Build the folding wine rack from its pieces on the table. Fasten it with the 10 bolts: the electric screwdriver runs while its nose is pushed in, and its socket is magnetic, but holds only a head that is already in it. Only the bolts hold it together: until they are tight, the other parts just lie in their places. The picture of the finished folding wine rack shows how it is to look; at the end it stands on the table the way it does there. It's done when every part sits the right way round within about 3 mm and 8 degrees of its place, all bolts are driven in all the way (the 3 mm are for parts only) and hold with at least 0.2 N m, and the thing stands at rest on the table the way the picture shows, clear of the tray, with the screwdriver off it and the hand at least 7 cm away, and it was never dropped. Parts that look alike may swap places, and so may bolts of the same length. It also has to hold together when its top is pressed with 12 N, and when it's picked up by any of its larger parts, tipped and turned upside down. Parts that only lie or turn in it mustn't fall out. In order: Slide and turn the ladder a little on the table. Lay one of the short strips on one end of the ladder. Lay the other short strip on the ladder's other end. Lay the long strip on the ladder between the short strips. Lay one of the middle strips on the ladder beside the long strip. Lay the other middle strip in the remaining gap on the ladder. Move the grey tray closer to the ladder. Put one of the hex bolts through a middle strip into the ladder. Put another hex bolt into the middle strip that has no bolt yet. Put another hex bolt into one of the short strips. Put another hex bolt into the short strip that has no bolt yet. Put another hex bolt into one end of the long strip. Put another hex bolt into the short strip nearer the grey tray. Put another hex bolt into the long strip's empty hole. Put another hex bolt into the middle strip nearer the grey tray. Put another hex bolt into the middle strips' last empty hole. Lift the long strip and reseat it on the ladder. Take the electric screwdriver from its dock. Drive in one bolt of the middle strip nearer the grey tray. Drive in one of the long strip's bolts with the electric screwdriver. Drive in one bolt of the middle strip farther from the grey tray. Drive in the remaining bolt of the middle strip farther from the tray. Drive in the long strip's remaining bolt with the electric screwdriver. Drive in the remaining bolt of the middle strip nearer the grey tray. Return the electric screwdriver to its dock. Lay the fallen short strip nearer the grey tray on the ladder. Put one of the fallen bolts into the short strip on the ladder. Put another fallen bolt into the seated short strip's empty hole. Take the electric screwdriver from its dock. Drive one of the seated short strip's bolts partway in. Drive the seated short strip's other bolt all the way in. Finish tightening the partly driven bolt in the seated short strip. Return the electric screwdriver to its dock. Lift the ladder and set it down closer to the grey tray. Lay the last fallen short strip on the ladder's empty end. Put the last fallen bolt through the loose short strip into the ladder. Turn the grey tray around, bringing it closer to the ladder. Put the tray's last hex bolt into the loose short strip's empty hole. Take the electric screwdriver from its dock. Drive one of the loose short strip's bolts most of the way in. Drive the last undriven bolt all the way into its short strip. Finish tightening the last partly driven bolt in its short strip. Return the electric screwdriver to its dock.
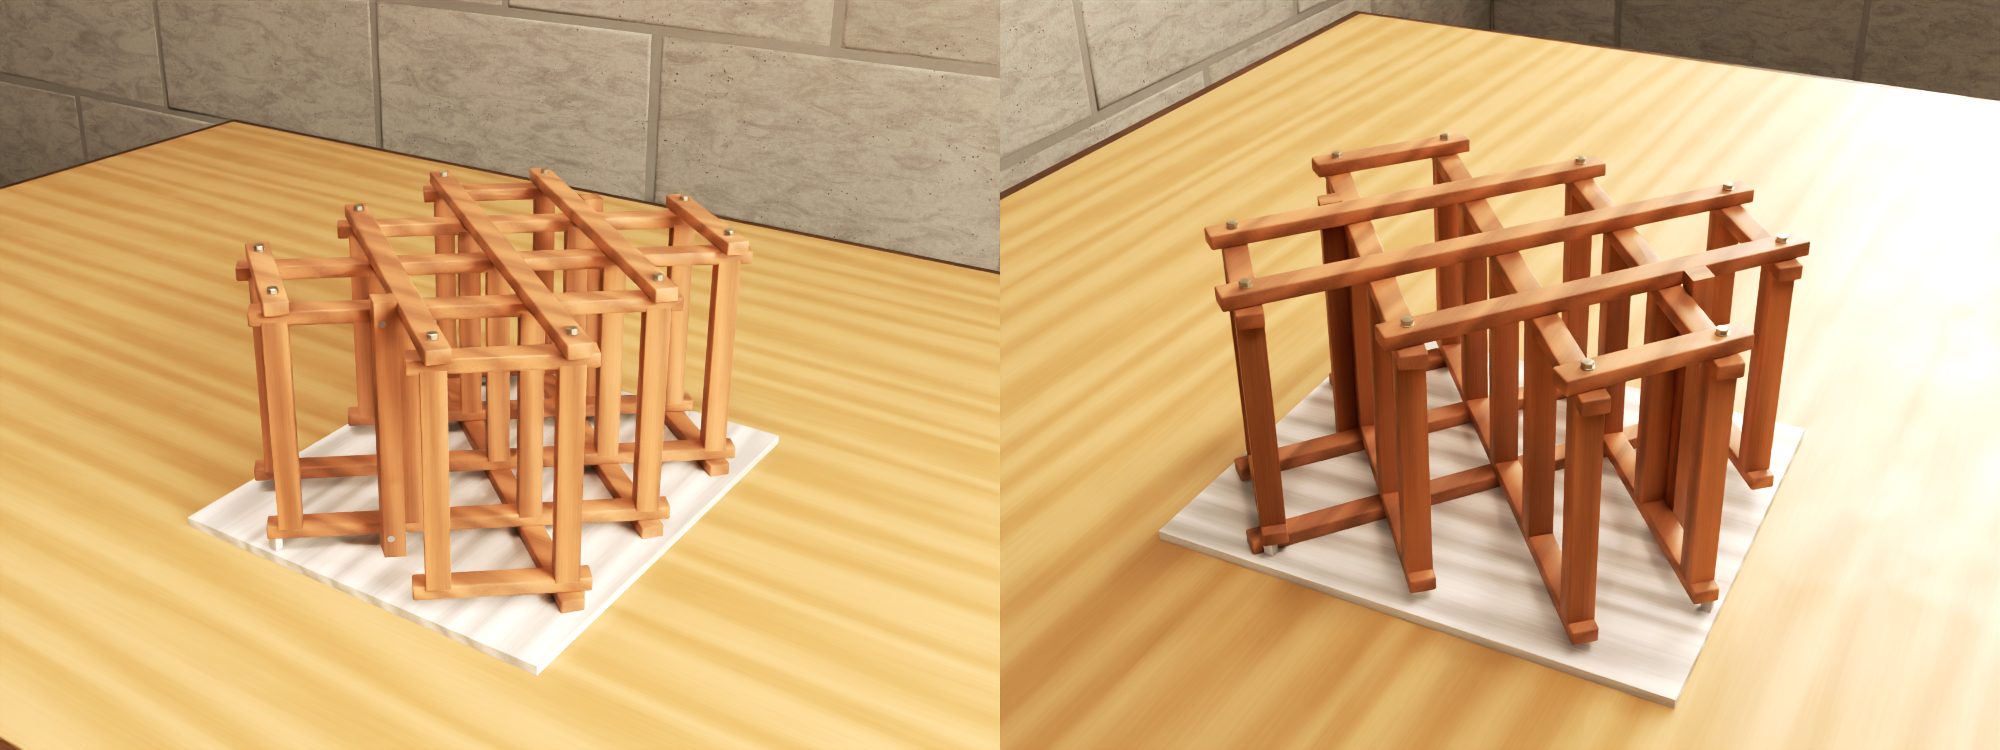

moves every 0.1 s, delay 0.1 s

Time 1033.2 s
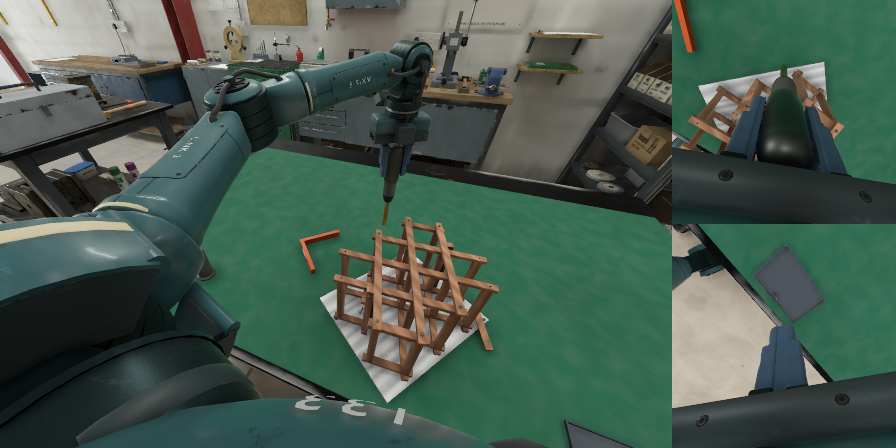C541 R610575257500600503574498568000e620523183 L531569376501600499599499513034e465527343 E537540

R502500498
hold
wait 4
B499501502
B496505511
L499499500 B490511525
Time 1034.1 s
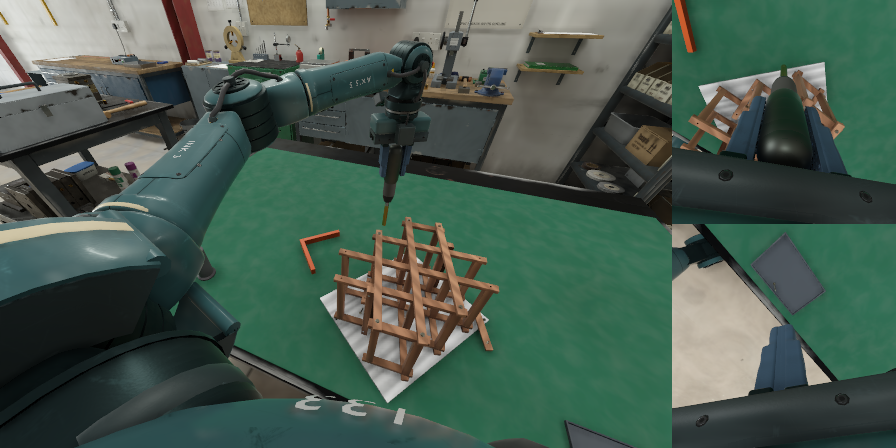C541 R611575255501600501574499568000e620523182 L531569376501600499599499513034e465527343 E537540

B483517540
B477523553
B473527564
B470530571
B469530573
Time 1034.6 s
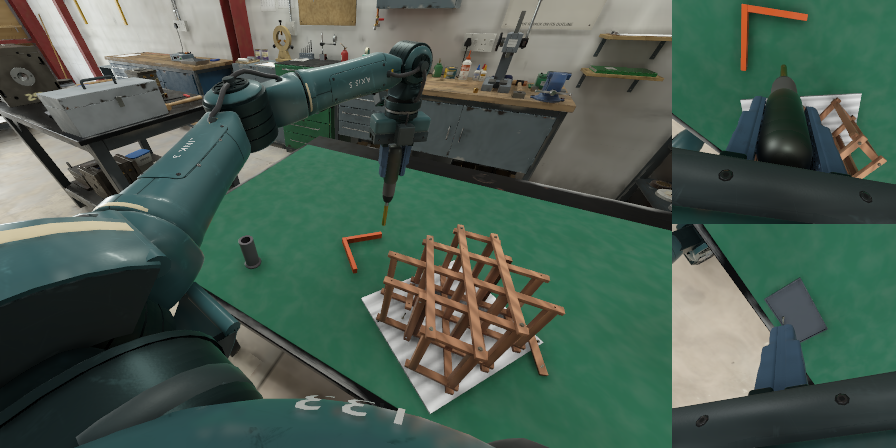C541 R611575255501600501574499568000e620523182 L530569376501600499599499513034e464527343 E537540

B469530573
B470530572
B472528567
B476524557
B481519546
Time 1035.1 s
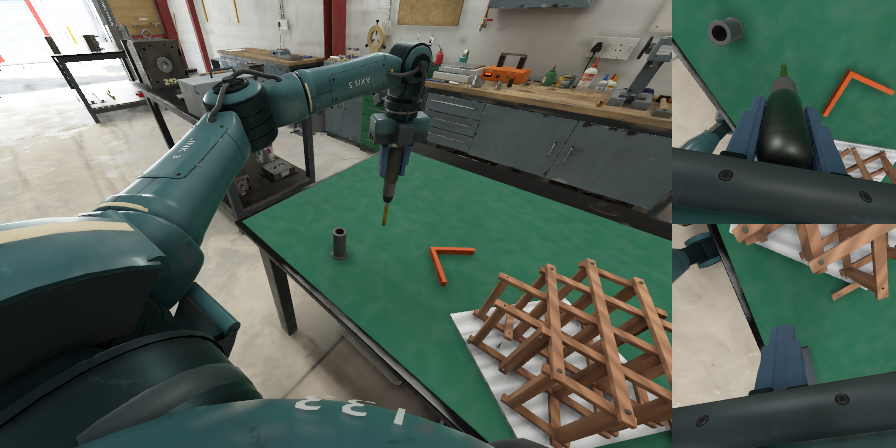C541 R611574255501600501574499568000e621523182 L531569376502600499599499513034e465527343 E537540

B487513531
B494506516
hold
hold
hold
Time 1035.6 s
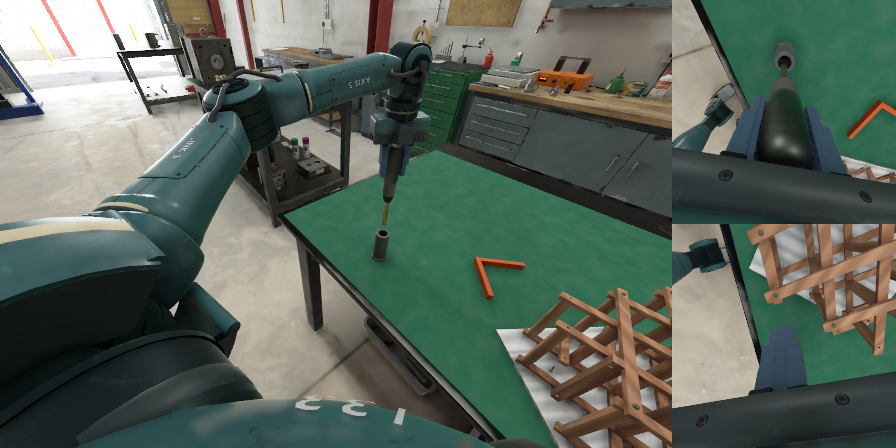C541 R611574255501600501574499568000e620523182 L531569376502600499599499513034e465527343 E537540

hold
hold
hold
hold
hold
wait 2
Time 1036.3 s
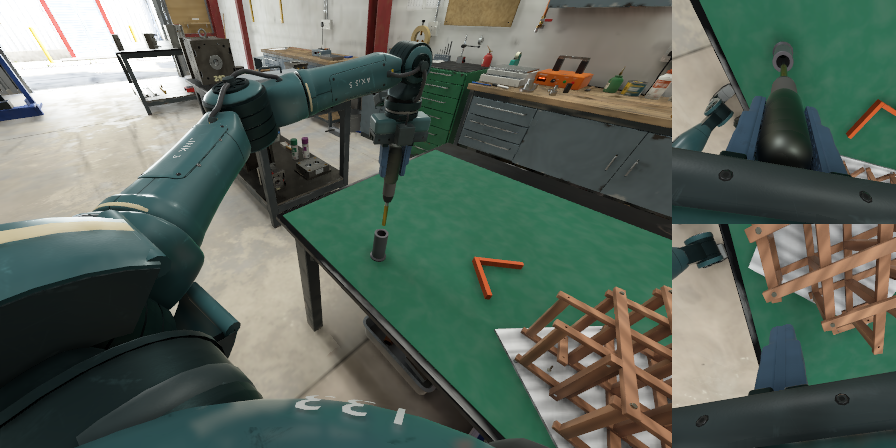C541 R611575255501600501574499568000e620523182 L531569376501600499599499513034e465527343 E537540

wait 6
L500499498
L500499497501500501500
L500500497
L500501497
L499502498
L499502499
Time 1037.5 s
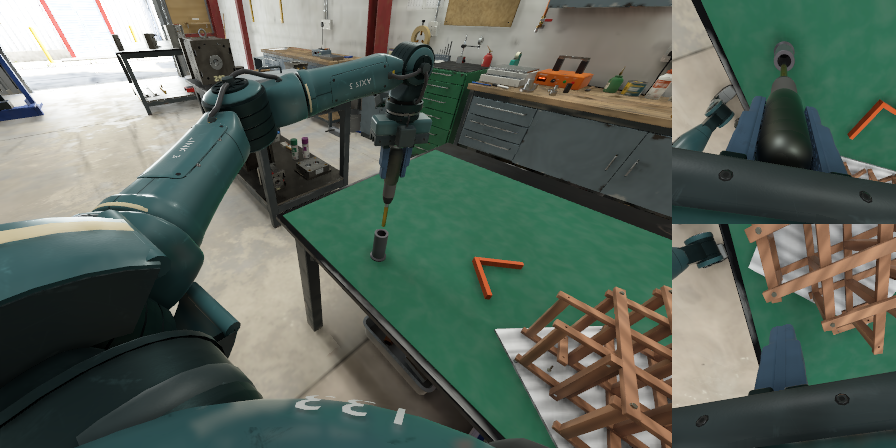C541 R611575255501600501574499568000e620523182 L531570375500600500599500513034e464527343 E537540

hold
hold
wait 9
L500501500
L500504501
L500510502500499500500
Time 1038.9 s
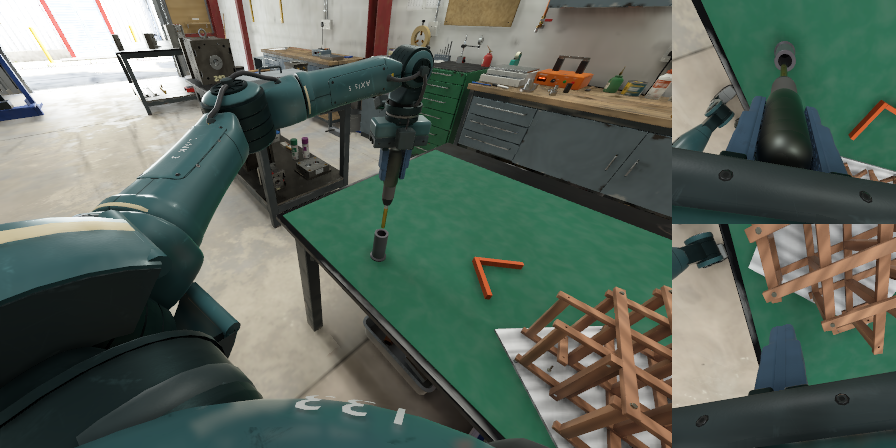C541 R611575255501600501574499568000e620523182 L530571375501600500599500513034e464528343 E537540

L500515503
L500521502
L500525501
L500527500
L500527500
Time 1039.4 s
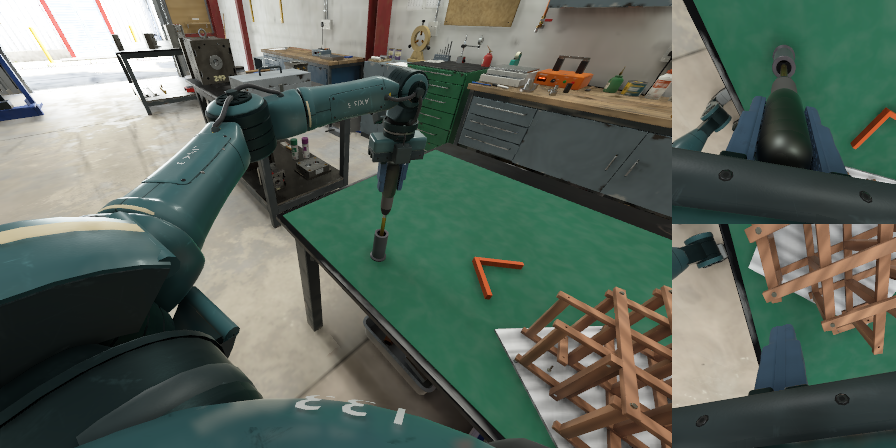C541 R611575255501600501574499568000e620523182 L531579376501600500599500514034e463532343 E537540

L500526500
L499523500
L499517500
L500512499
L501506499
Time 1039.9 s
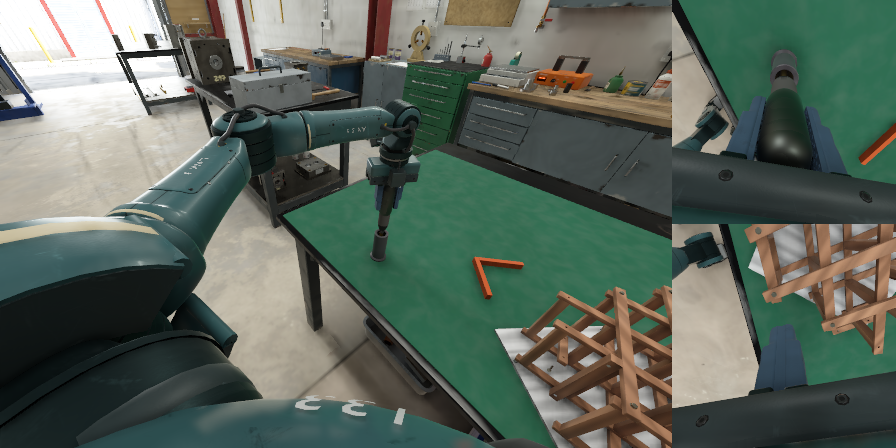C541 R611575255501600501574499568000e620523182 L530594376500600500599500514034e463538344 E537540

L500503500
hold
hold
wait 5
L501500500
L501502500
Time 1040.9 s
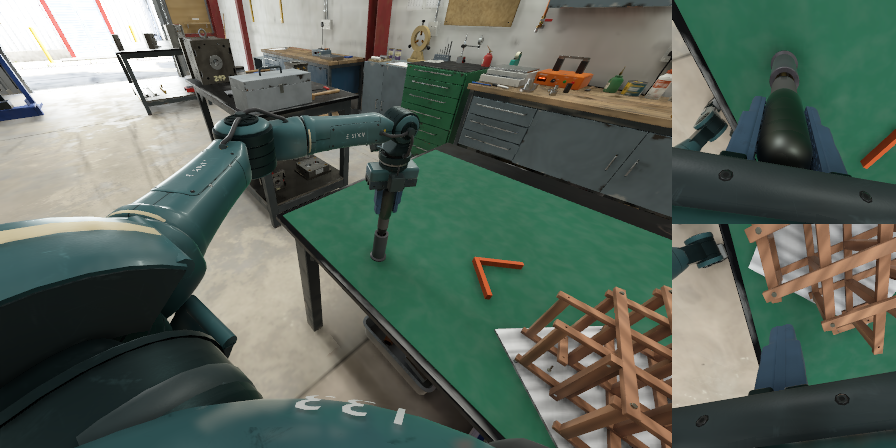C541 R611575255501600501574499568000e620523182 L530596376501600500599500514034e463539344 E537540

L500504500
L500504500
L500503500
L500503500
L500504500
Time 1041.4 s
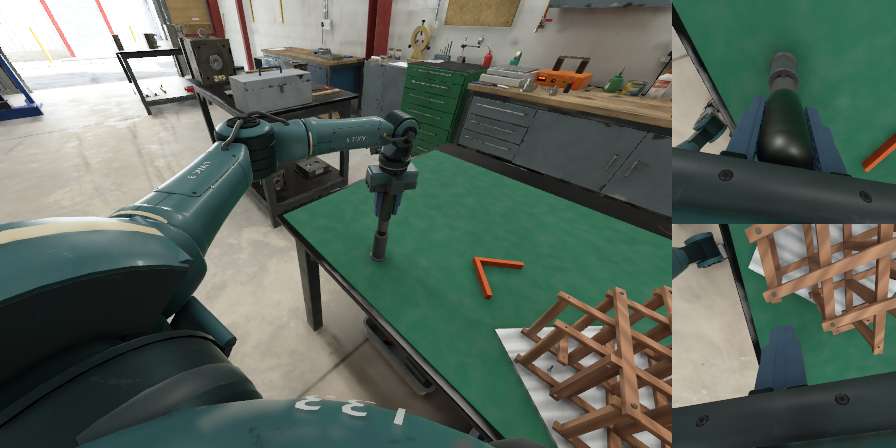C541 R611575255501600501574499568000e620523182 L531598376500600500599500514034e463540344 E537540

L500504500
L500503499
L500504500
L500499500
hold
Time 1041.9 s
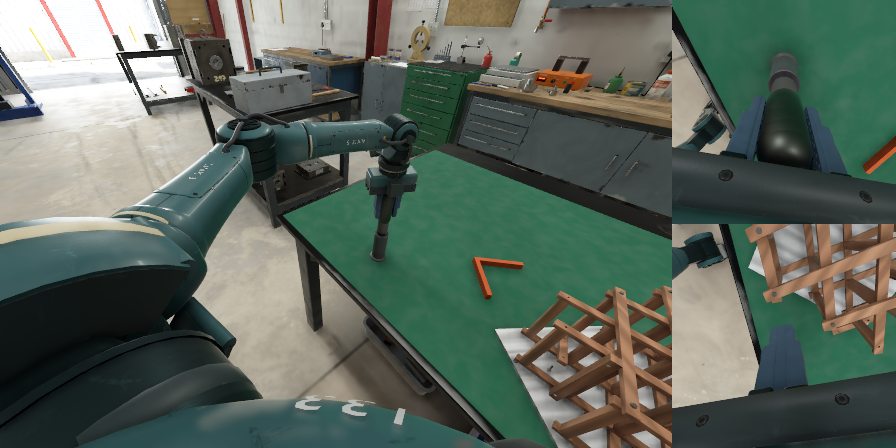C541 R611575255501600501574499568000e620523182 L531599377500600500599500514034e463541344 E537540

hold
hold
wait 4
L500500500500500500528
hold
hold
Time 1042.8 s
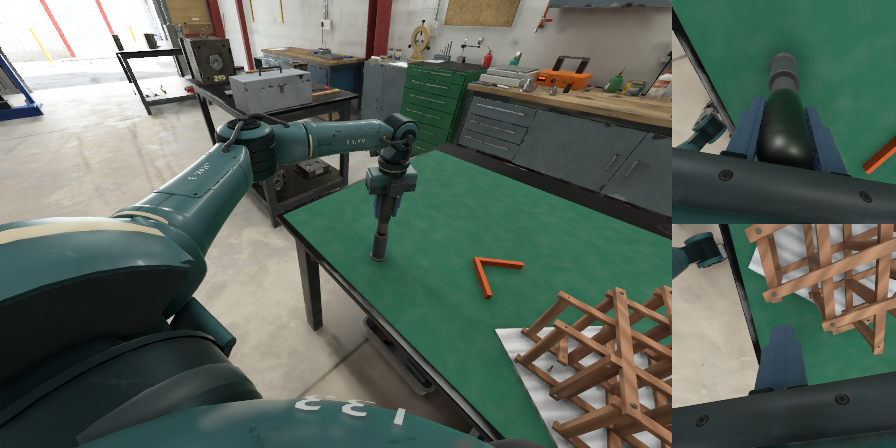C541 R611575255501600501574499568000e620523182 L531599376500600500599500514035e463541344 E537540

hold
hold
hold
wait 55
L500499500
L500496500
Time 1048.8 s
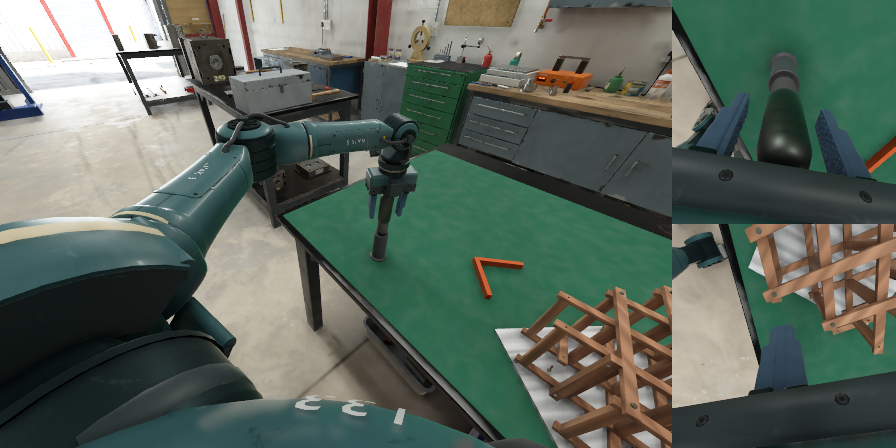C541 R611575255501600501574499568000e620523182 L531599376500600500599500514062e463541344 E537540

L500490500
L500483500
L501477499
L500473499
L500471500
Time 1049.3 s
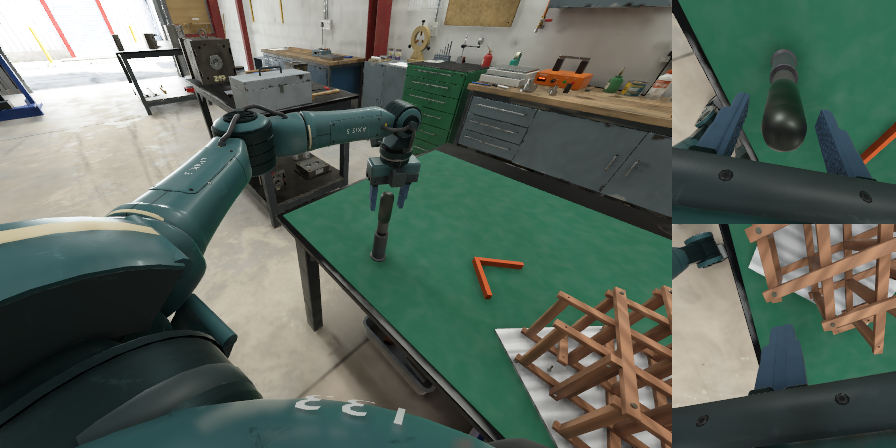C541 R611575255501600501574499568000e620523182 L531591376501600500599499514062e463538344 E537540

L499471500
L496474496
L490478490500499500500
L482484483
L474490475500498500500
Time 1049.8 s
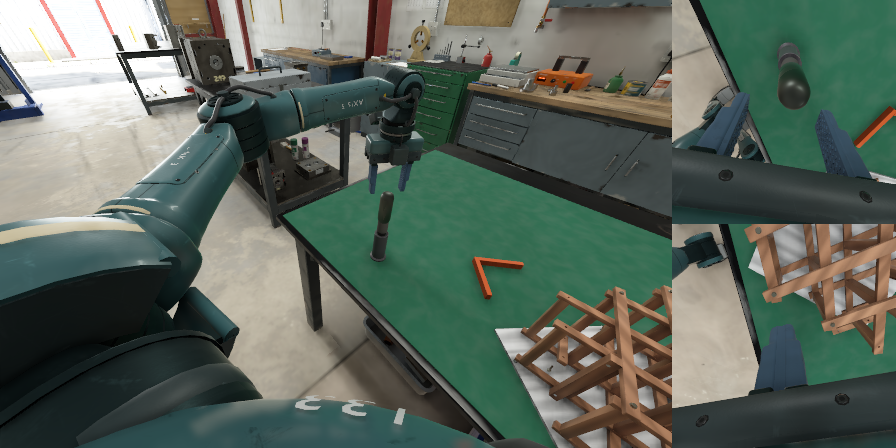C541 R611575255501600501574499568000e620523182 L528578373501600500599499514062e460532344 E537540

L468495470500498500500
L464497467499497500500
L464497466499497500500
L463497465499497500500
L465497467
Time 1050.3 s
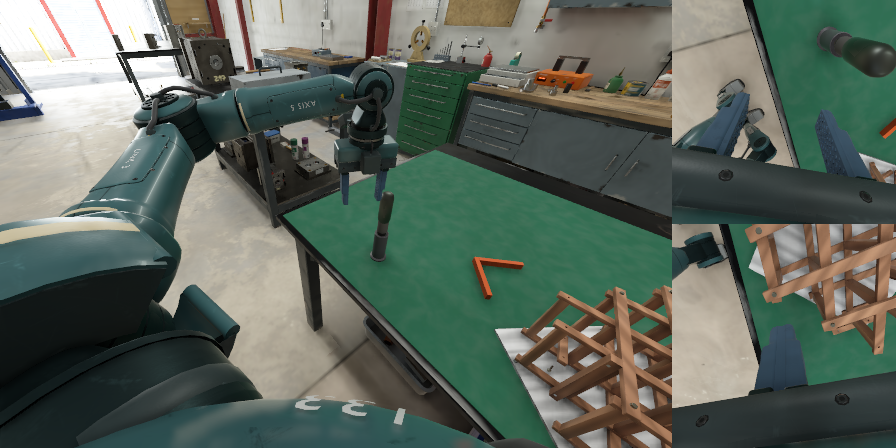C541 R611575255501600501574499568000e620523182 L512575359501600500598499518062e439532342 E537540

L469497470499498500500
L476497477e475498490
L484498485499499501500
L492500493
hold
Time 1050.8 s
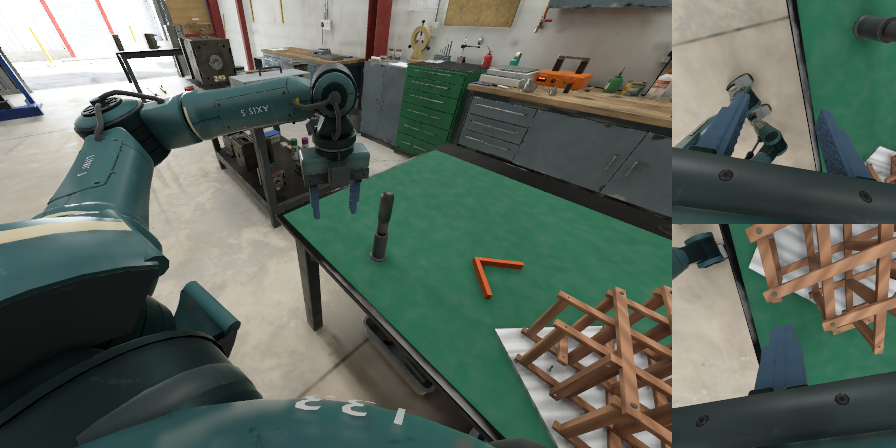C541 R611575255501600501574499568000e620523182 L497573345501600500598499522062e424532337 E537540

hold
L500500500
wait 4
B500499500
B499496500
B497490500
B495484500
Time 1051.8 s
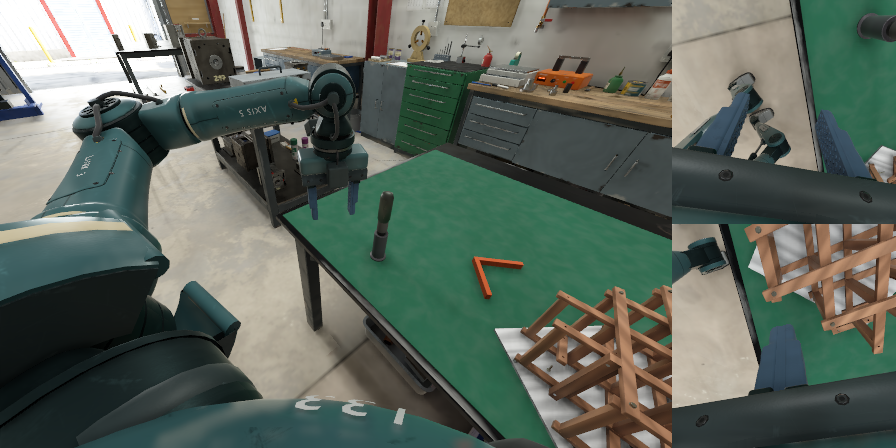C541 R611574255501600501574499568000e621523182 L497574345501600499598499521062e424532337 E537540

B494479500
B493475500
B491471501
B490468501
B490465500
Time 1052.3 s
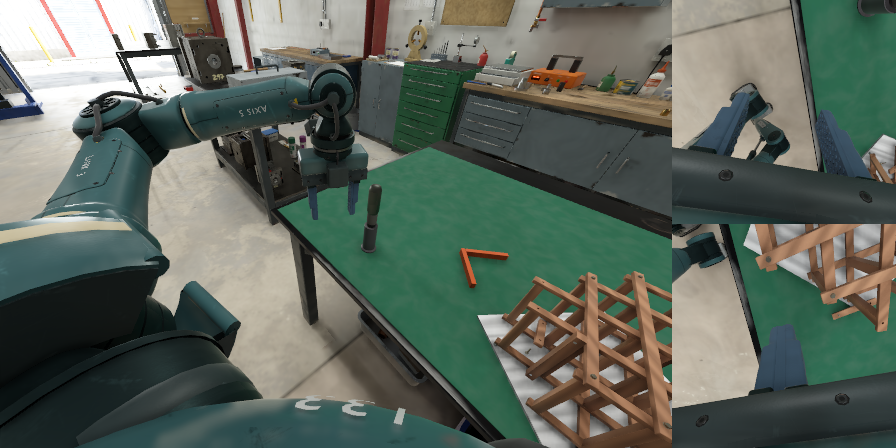C541 R611575255501600501574499568000e620523182 L497574345501600499598499521062e423532337 E537540

B490463500
B489463501
B489463501
B489464500
B490466500
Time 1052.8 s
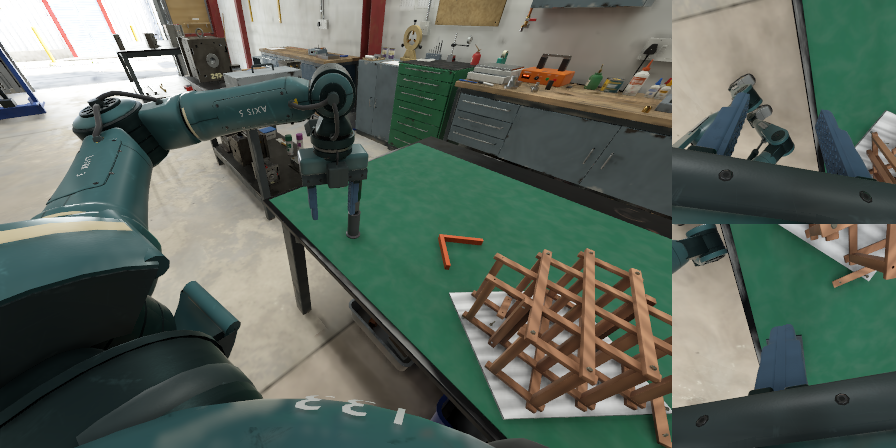C541 R611575255501600501574499568000e620523182 L497574345501600499598499521062e423532337 E537540

B491468500
B492471501
B492475500
L500500500 B494480500
B496485500
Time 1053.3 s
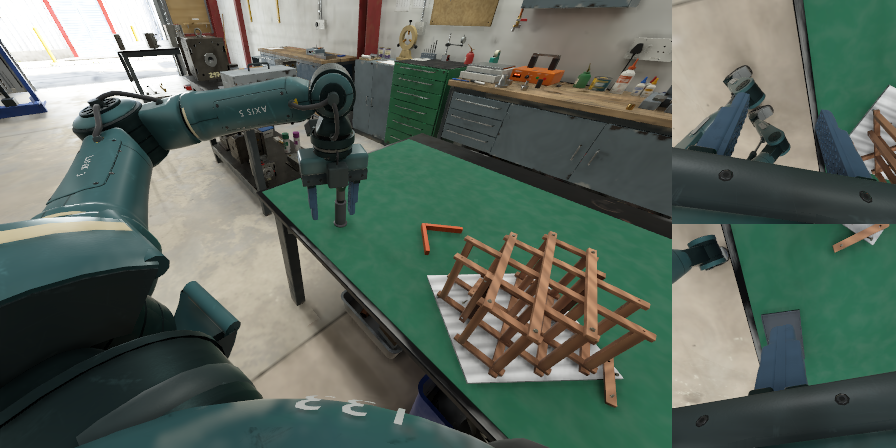C541 R611575255501600501574499568000e620523182 L497574345501600500598499521062e423532337 E537540

B497490501
hold
hold
hold
hold
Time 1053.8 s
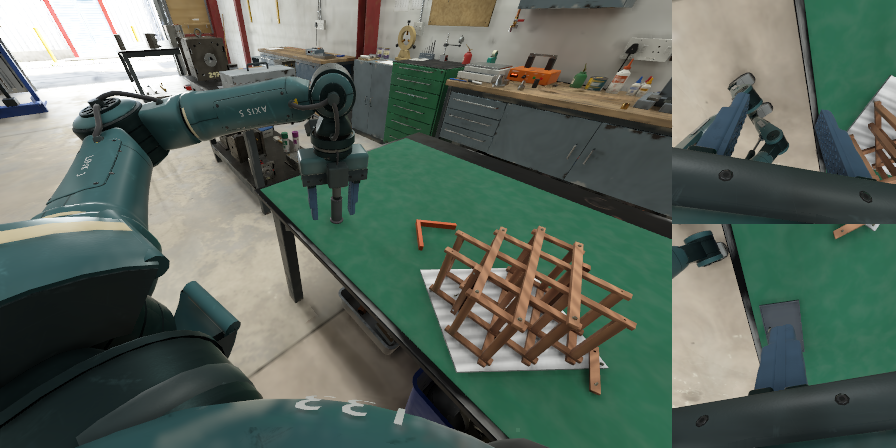C541 R611575255501600501574499568000e620523182 L497573345501600500598499521062e423532337 E537540

hold
hold
hold
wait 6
E495501
E475503
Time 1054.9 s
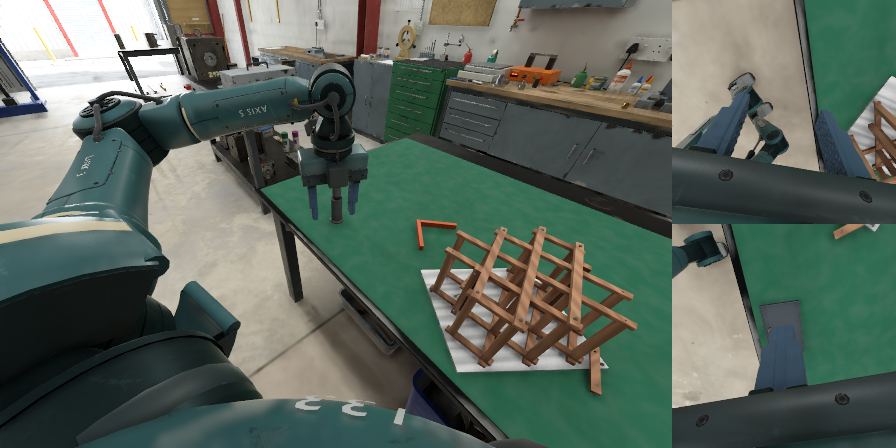C541 R611575255501600501574499568000e620523182 L497574345501600499598499522062e423532337 E537540

E443506
E408509
E382512
E372513
E379512
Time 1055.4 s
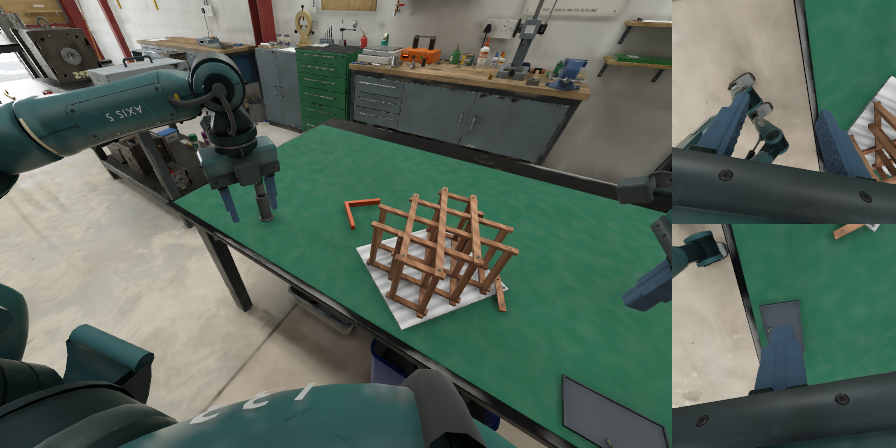C542 R597574290500600501549499587000e628523223 L460573339501600500586499551062e393531309 E519542

E402510
E437506
hold
hold
hold
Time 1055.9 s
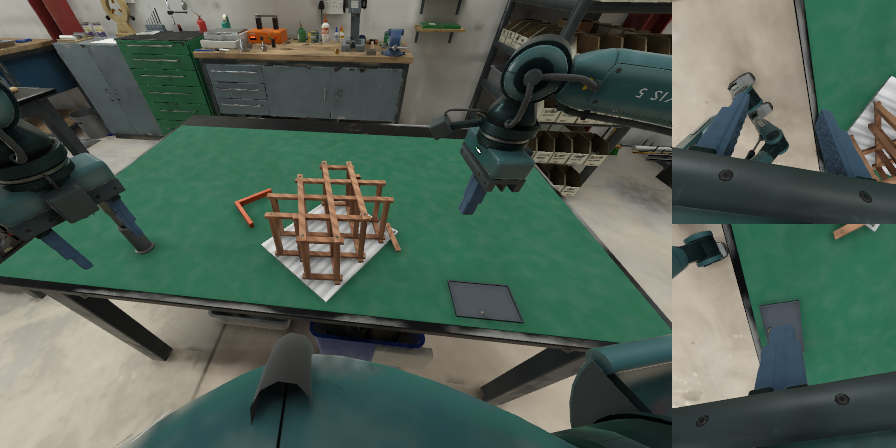C545 R556573330500600501502499600000e615521286 L412572309501600500552499585062e367530251 E491545

hold
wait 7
R500500500500500500534
R499502501501502500500
R499504502501504500500
R497510505503509501500
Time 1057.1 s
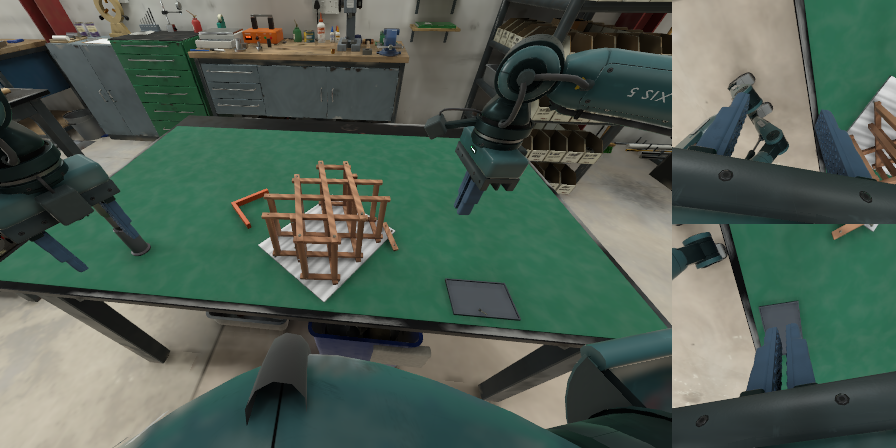C545 R555573331500600502503498600011e615522287 L412572309501600500552499586062e367530250 E491545

R495516509506515502500
R493521512508521503500
R492524513509524504500
R492525514509525506500
R492525515509525507500
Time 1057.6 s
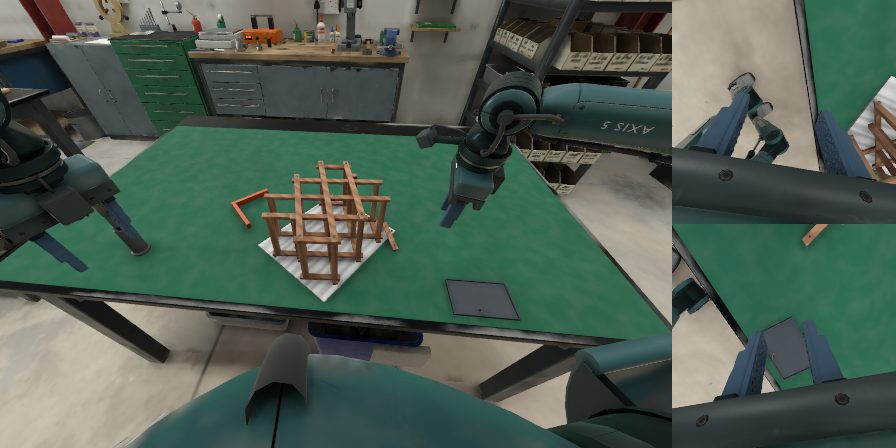C545 R552582335498599513532488594034e615524288 L412572309501600500552499586062e367530250 E491545

R492526515509526507500
R492525515509525508500e497506505
R492524515509525509500
R492525514508525510500
R492525514508524511500
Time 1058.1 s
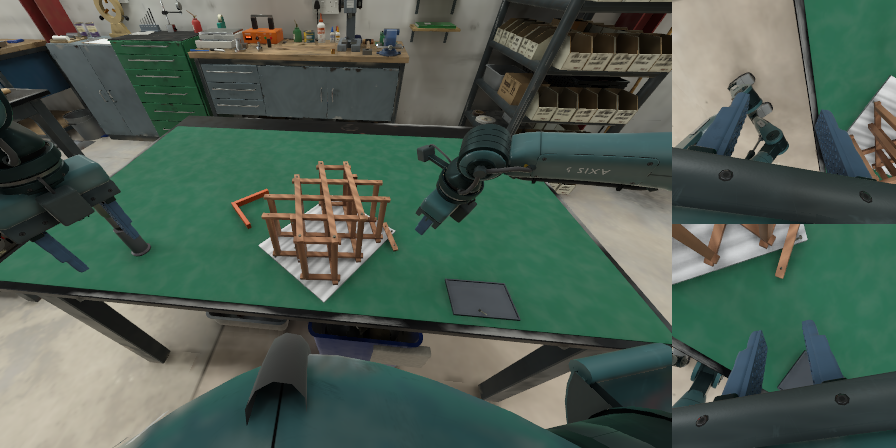C545 R547597344495595532576482563034e614529290 L412572309501600500552499586062e367530250 E491545

R492526515508524512500
R492525514508524513500
R492524514508524514500
R493524513506518511500
R495524511e491509510
